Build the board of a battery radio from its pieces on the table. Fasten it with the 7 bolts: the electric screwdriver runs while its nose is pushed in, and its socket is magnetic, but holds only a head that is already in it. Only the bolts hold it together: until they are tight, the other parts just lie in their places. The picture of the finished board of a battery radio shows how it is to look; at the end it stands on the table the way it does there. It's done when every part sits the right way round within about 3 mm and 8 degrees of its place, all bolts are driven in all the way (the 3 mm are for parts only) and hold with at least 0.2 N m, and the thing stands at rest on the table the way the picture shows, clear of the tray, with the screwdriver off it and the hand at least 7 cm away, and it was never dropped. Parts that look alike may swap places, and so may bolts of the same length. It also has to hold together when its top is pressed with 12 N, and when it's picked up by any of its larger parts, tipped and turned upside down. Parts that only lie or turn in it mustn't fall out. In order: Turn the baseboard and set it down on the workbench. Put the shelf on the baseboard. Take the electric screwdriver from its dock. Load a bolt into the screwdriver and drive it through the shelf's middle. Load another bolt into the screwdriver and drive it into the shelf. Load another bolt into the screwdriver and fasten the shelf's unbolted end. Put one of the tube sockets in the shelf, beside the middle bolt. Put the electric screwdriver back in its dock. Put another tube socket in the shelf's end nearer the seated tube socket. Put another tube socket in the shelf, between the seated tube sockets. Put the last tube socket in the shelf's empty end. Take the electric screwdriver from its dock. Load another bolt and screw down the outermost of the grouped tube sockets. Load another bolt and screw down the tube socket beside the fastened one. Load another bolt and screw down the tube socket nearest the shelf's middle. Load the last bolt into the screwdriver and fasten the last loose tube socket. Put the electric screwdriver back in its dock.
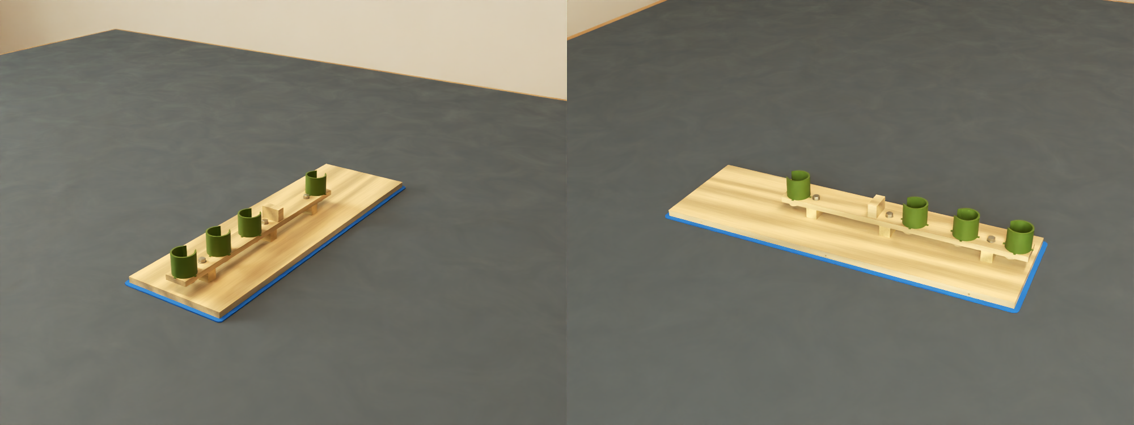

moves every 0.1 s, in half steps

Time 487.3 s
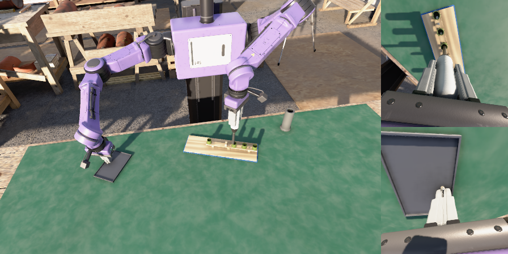C543 R395694408498597525401494513001e387624476 L529655417500600500439500421032e587572470

hold
hold
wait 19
R500498500 L500506500
R500492500 L500502500
R500480502 L506500499502500504500
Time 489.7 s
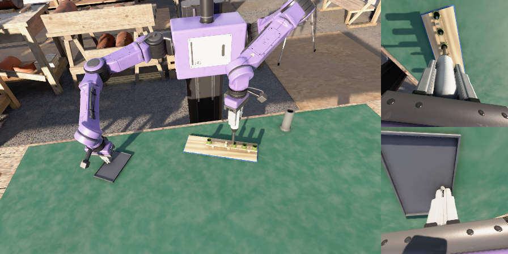C543 R395693408498597525401494513001e387624476 L529655417500600500438500422032e587572470

R502466500 L512496497503500510500
R508456501500506500500 L527498495506500521500
R520448498500516500500 L537502492509500531500
R541450496502538500500 L545506489510500539500
R563456493502560500500 L550510487510500541500
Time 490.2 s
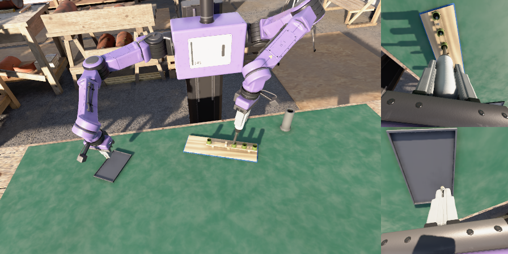C543 R399685408500597525403494524001e386622477 L535655415483598505438493422032e598576471

R594470490506586501500 L549512489510500541500
R616482488510608501500e517498476 L549514489510500539500
R634492486516624500500 L541504490509500533500
R644496485522632500500 L533490491508500523500
R649498484528636499500 L523468494503502512500
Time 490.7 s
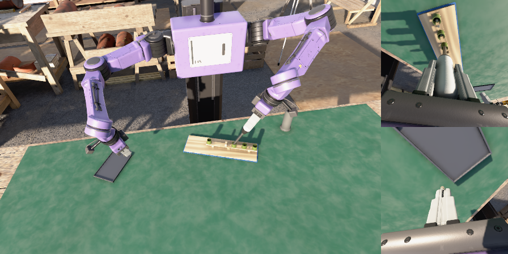C543 R423682405519595526446488584001e389620472 L544656413461591511441484421032e612585473

R648498486536636500500 L513452493500504504500e509500511
R648496486542636500500 L501438486494508495500
R648496486548632501500 L488432479491516489500
R649492484554630502500e532502463 L472424465486526480500
R647492483560628500500 L457420455481536474500
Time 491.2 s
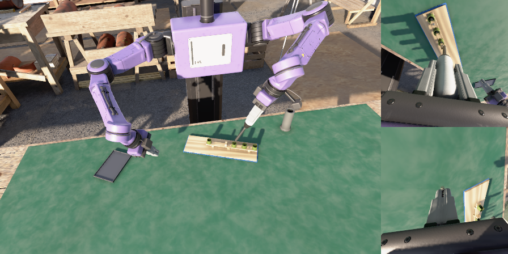C543 R452681402542587526531459586001e395620464 L543644409467594510433483428031e609583473

R647492484566624499500 L443416446478544465500
R647494484573622498500 L434418441476550461500
R647492484579618498500e544504461 L432428440480550462500
R647492484585614497500 L439446447484544466500
R647492482589610497500 L452470459489536473500
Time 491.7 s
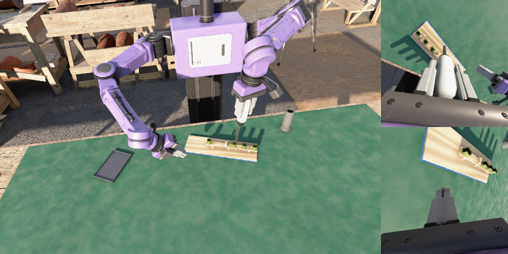C543 R481679399564573525574433509001e404620457 L531630398493600503411495455032e584577465

R645492481593604496500 L467492470492526479500
R628494484585588497500e554508466 L480506482495516487500
R606494487573570498500 L491512489497508494500
R588494489563556497500 L496514496
R575494490557550496500 L500516500
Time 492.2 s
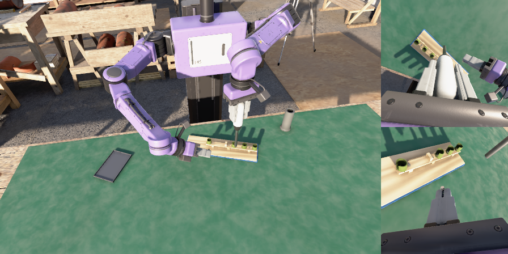C543 R504678396578559522558448438001e414621450 L528631394500600501407501464032e574579463

R569496491553544496500 L500512500
R565494493549540497500 L502508500
R563496493549536497500 L500504500
R561496492547534497500e532512487 L500504502
R563494493551534495500
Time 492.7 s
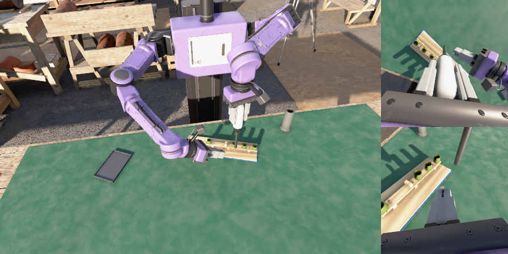C543 R517677394584550520536474411001e421622446 L528633394500600501407501464032e575580462

R565494493553534496500
R557494492547530495500
R545498497537522496500
R526498497522514498500
hold
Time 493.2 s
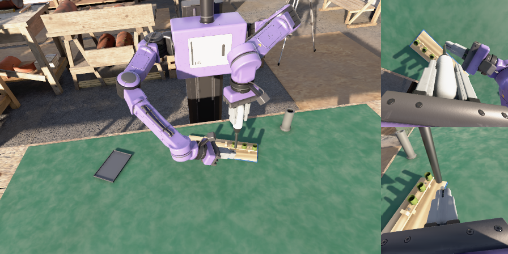C543 R527676393589543518520499402001e427625444 L528633394500600501407501464032e575580462

hold
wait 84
L500498500
L500500500
L502506498
L502510496
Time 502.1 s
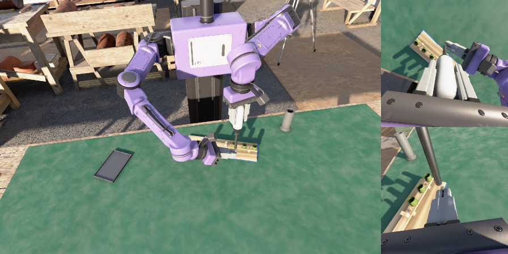C543 R527676393589543518520500402001e428625444 L528634394500600501407501464032e575581462

L502514496
L502514496
L500512498
L500508500
hold
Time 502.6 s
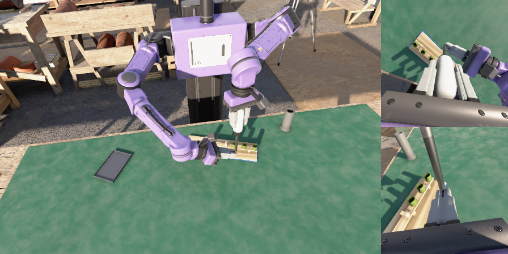C543 R527676393589543518520500402001e428625444 L528637393500600501407501464032e575582462

L498500500
hold
L500500498
L502500498
L504500502
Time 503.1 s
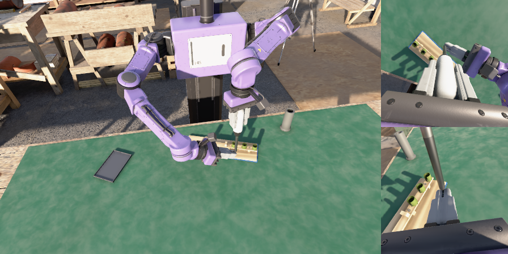C543 R527676393589543518520500402001e428624444 L528637393500600501407501464032e574582461

hold
L499498506
L498498504
R500498500500500498500 L496498500
R500498500 L498500498
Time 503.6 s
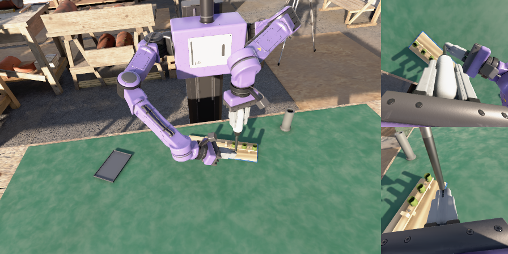C543 R527676393589543518520500402001e428625444 L528637394501600500407501464032e575581462

L500500498
L502500500
hold
hold
hold
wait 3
